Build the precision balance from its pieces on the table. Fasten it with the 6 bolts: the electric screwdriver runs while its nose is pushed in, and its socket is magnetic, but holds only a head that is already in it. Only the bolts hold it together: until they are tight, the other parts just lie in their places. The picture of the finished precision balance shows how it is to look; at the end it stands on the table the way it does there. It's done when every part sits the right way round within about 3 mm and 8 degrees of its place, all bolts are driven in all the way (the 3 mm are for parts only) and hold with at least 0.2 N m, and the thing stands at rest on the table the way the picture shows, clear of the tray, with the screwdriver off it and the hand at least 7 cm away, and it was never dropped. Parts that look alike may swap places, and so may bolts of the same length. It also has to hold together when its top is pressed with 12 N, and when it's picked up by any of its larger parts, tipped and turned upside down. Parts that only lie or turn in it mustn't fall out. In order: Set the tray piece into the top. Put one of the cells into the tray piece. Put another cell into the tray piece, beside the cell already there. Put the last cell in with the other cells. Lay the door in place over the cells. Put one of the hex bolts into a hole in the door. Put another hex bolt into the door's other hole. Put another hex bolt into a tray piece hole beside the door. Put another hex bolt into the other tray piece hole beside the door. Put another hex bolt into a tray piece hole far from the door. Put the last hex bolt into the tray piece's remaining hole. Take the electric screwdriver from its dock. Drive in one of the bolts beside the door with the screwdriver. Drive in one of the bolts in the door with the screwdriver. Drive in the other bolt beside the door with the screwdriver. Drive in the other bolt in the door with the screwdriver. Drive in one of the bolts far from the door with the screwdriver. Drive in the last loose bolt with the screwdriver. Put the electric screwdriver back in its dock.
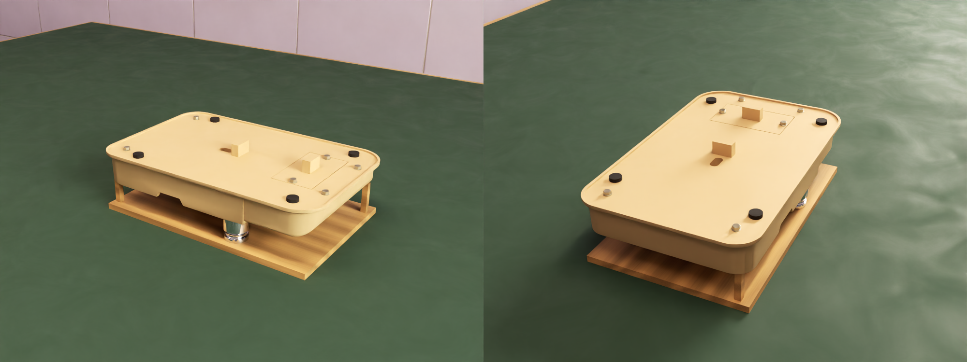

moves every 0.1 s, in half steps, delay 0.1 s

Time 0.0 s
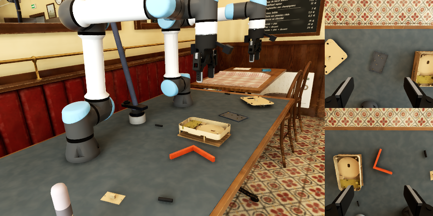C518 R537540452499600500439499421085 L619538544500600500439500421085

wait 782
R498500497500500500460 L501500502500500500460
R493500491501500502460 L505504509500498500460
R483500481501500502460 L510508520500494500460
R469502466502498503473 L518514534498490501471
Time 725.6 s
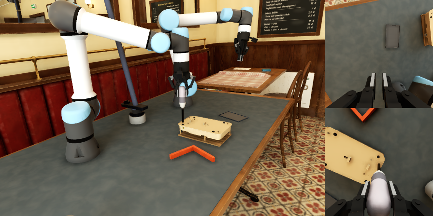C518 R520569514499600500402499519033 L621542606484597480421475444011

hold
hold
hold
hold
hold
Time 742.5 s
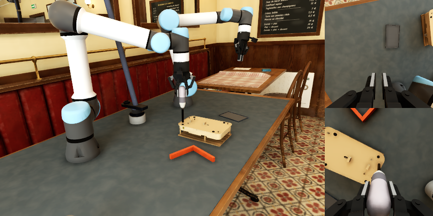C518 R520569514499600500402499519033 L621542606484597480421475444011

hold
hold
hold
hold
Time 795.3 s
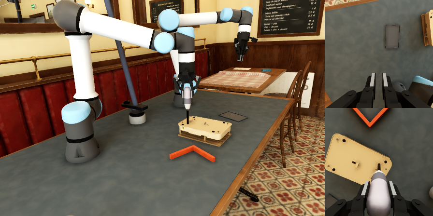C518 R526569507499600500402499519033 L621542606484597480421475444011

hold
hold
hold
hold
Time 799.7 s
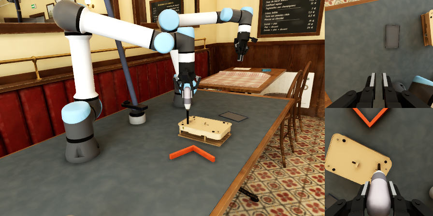C518 R526569507499600500402499519033 L621542606484597480421475444011

hold
hold
hold
hold
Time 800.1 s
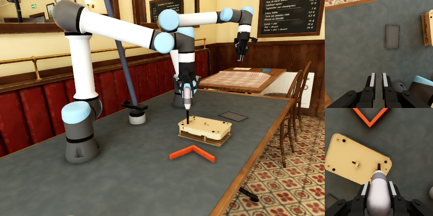C518 R526569507499600500402499519033 L621542606484597480421475444011

hold
hold
hold
hold
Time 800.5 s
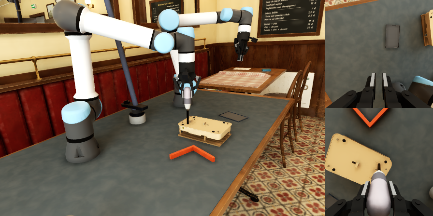C518 R526569507499600500402499519033 L621542606484597480421475444011

hold
hold
hold
hold
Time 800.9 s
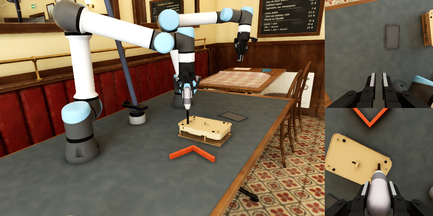C518 R526569507499600500402499519033 L621542606484597480421475444011

hold
hold
hold
hold
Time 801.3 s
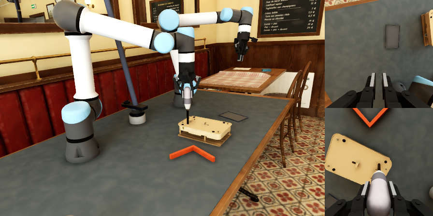C518 R526569507499600500402499519033 L621542606484597480421475444011

hold
hold
hold
hold
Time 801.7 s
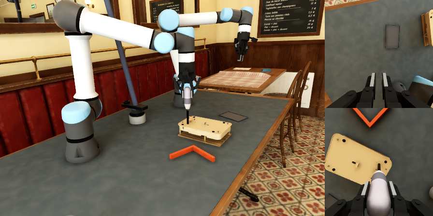C518 R526569507499600500402499519033 L621542606484597480421475444011

hold
hold
hold
hold
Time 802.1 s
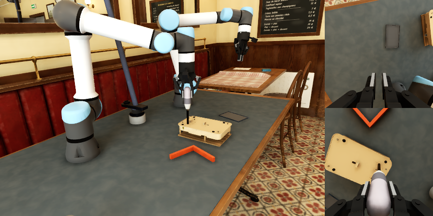C518 R526569507499600500402499519033 L621542606484597480421475444011

hold
hold
hold
hold
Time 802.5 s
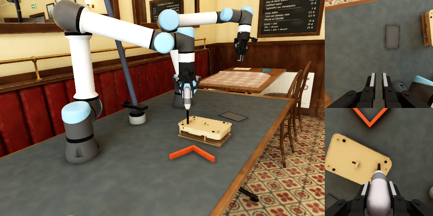C518 R526569507499600500402499519033 L621542606484597480421475444011

hold
hold
hold
hold
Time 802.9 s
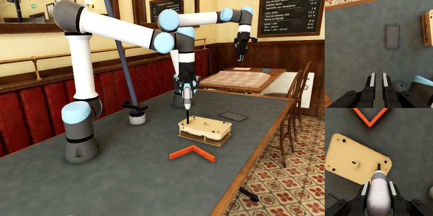C518 R526569507499600500402499519033 L621542606484597480421475444011

hold
hold
hold
hold
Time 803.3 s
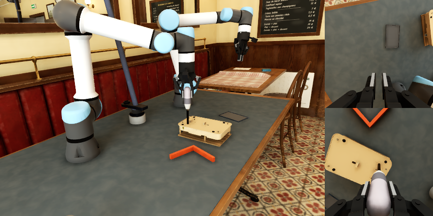C518 R526569507499600500402499519033 L621542606484597480421475444011

hold
hold
hold
hold
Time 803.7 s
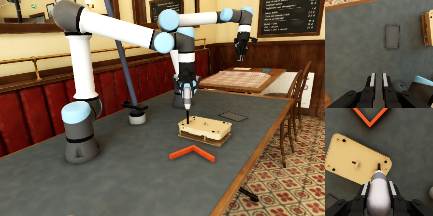C518 R526569507499600500402499519033 L621542606484597480421475444011

hold
hold
hold
hold
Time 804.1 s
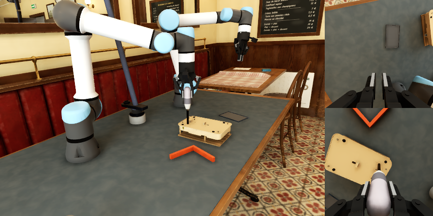C518 R526569507499600500402499519033 L621542606484597480421475444011

hold
hold
hold
hold
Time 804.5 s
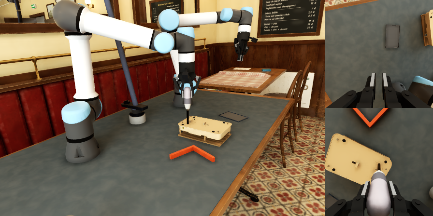C518 R526569507499600500402499519033 L621542606484597480421475444011

hold
hold
hold
hold
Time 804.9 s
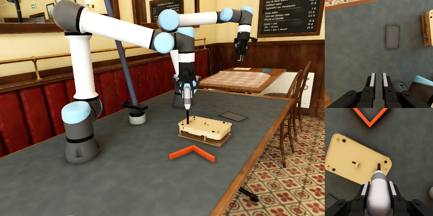C518 R526569507499600500402499519033 L621542606484597480421475444011

hold
hold
hold
hold
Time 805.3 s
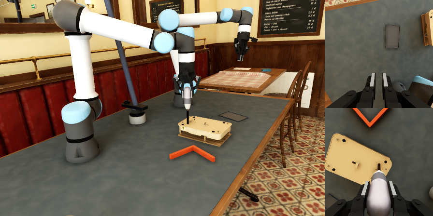C518 R526569507499600500402499519033 L621542606484597480421475444011

hold
hold
hold
hold
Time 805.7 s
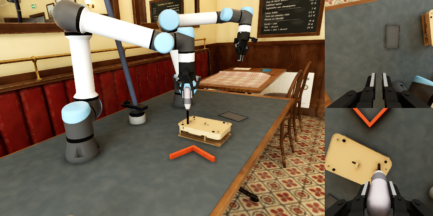C518 R526569507499600500402499519033 L621542606484597480421475444011

hold
hold
hold
hold
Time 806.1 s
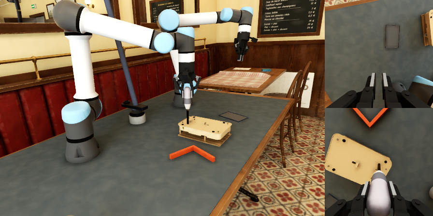C518 R526569507499600500402499519033 L621542606484597480421475444011

hold
hold
hold
hold
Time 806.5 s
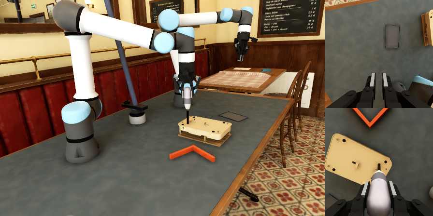C518 R526569507499600500402499519033 L621542606484597480421475444011

hold
hold
hold
hold
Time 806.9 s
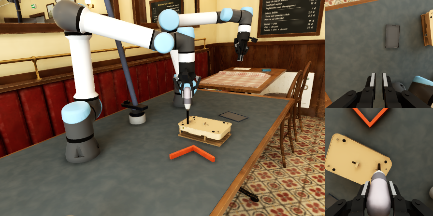C518 R526569507499600500402499519033 L621542606484597480421475444011

hold
hold
hold
hold
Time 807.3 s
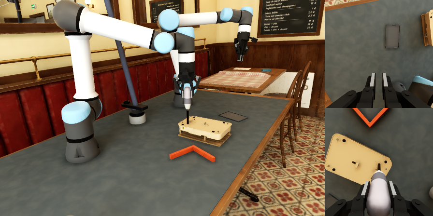C518 R526569507499600500402499519033 L621542606484597480421475444011

hold
hold
hold
hold
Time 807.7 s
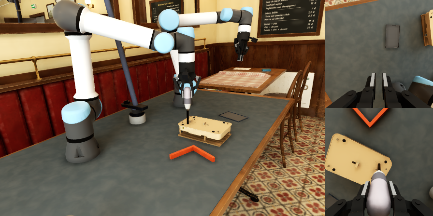C518 R526569507499600500402499519033 L621542606484597480421475444011

hold
hold
hold
hold
